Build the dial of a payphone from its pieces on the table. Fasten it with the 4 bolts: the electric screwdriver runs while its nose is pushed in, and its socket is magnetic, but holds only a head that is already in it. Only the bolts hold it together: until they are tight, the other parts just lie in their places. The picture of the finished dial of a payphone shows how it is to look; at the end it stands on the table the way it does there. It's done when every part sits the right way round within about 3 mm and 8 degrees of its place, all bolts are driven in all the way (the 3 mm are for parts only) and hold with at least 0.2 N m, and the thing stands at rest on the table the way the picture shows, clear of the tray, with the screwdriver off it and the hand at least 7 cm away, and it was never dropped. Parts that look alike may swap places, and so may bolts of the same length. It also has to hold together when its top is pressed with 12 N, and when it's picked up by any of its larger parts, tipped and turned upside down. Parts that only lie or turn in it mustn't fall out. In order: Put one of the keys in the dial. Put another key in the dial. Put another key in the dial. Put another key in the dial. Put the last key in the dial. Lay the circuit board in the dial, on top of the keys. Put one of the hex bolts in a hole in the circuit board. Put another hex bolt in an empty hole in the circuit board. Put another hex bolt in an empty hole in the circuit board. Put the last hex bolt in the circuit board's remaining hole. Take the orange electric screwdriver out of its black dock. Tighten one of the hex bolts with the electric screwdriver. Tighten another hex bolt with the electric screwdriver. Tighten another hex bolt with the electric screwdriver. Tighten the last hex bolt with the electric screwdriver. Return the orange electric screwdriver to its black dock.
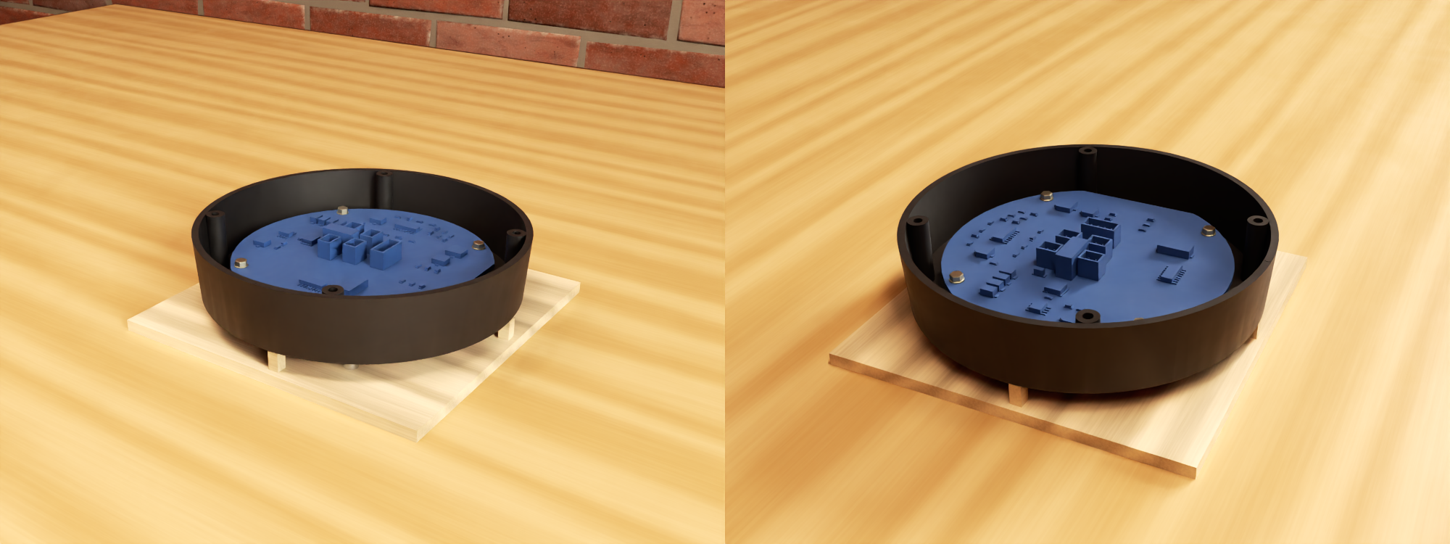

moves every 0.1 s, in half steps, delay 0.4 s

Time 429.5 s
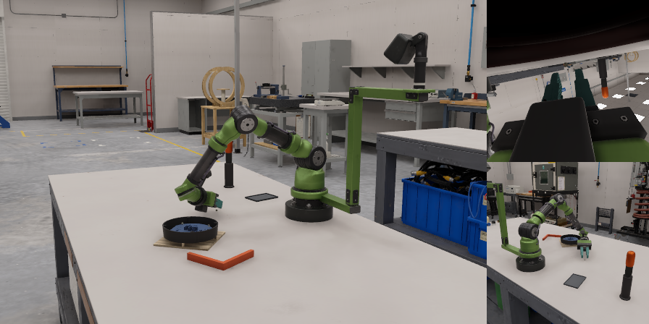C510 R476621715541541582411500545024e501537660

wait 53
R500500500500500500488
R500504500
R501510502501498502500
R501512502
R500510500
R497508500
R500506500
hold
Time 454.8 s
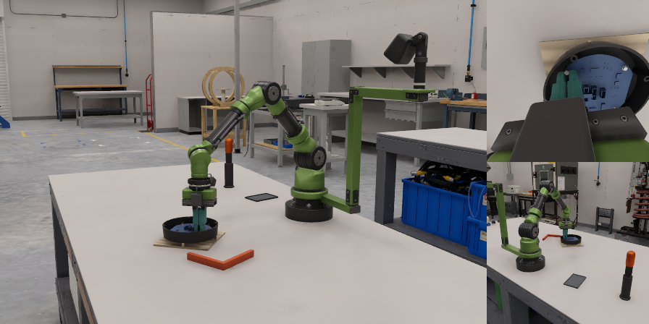C510 R467618621499600494401500516006e518516663

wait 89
R500500500500500500515
R500500500500500500505
hold
hold
hold
hold
R500492500
R502476499
R501460504500504500540
R500452520501510502540
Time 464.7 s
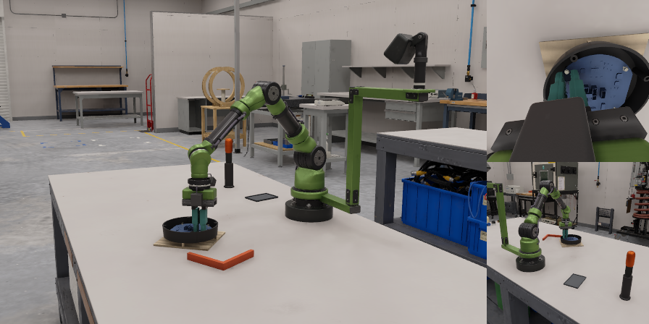C510 R467618621499600494401500516011e518516663

R502450540502516499540
R506452565502522499540
R507458587502528499527
R508464596503532498500
R509470600503536498500
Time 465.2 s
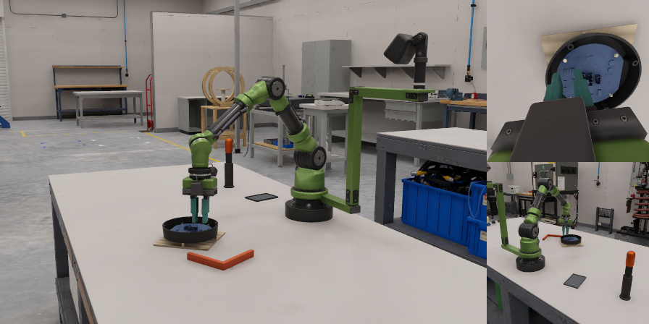C510 R468609624499600495402500521028e521512666

R510476599503538498500
R509478597504538499500
R509478597504538499500
R508478598504540499500
R509478597504542499500
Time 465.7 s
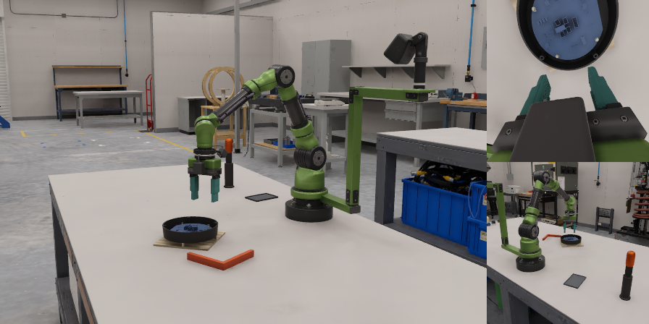C510 R470599649499600497412500548062e531503678

R509478597503544500500
R509478597503544500500
R509478597504544499500
R508478598504546499500
R506476597504546502500
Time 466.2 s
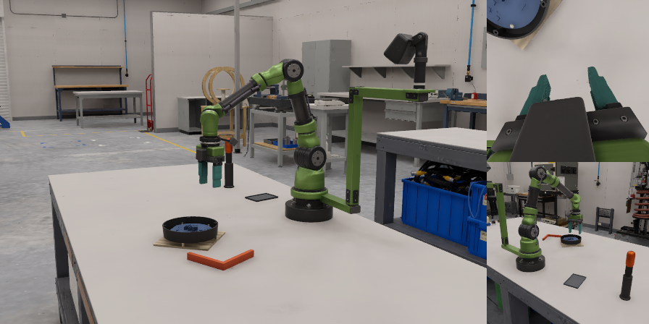C510 R472592675498600500437499578062e539498688

R506476597504546502500
R508478596504546502500
R508478596504546502500
R508478596504546502500
R507478594502546503500
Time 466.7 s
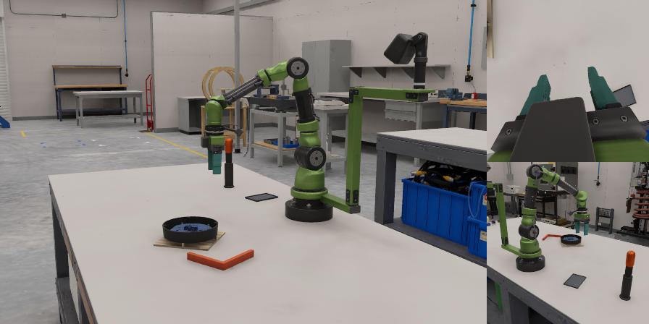C510 R475586702498600503476496597062e546496695

R509478593504546505500
R508476596505546504500
R509476597502546503500
R509478597504546505500
R508478596504544505500
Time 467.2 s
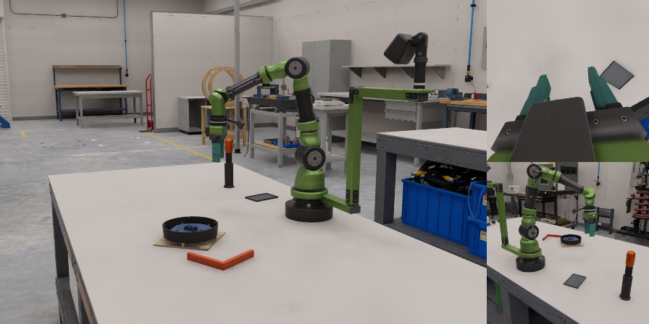C510 R477580729498600507520494598062e546496698

R508476598504544505500
R509476600504544505500e448516511
R509478597504542505500
R509478597505540506500
R509478600505540506500
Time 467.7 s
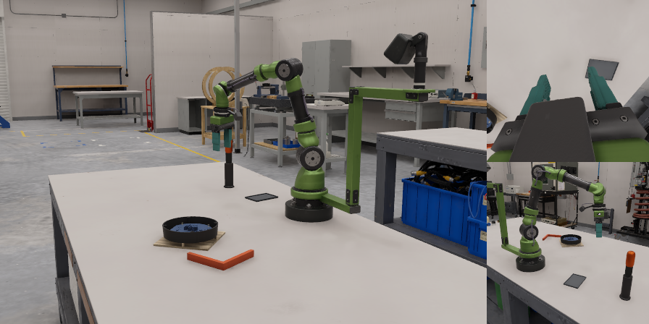C510 R479574755498599510560493580062e540497700

R508478598502538506500
R506480600502536506500
R509486600504534505500
R510496599504532505500
R509508590502528506500
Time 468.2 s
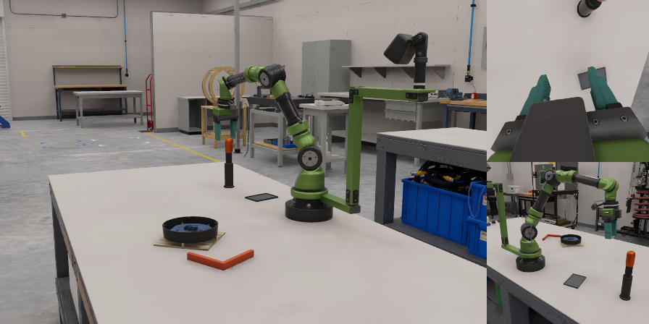C510 R482567782498599514586495550062e525503707

R504524574502522506500
R501540552504516505500
R499558533502510503500
R497566520501506502500
R498562514
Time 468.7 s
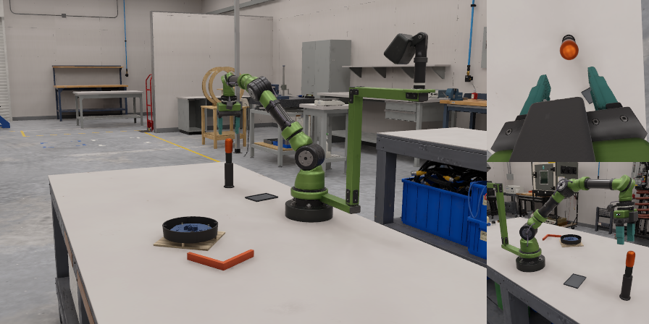C510 R484566808498599516597499522062e515515726

R499550508
R499536506
R500524503
R501512502
hold
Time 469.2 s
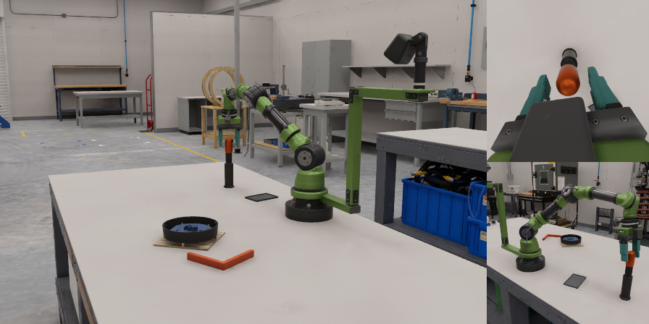C510 R484582816497599517599500515062e511522732

hold
hold
hold
hold
hold
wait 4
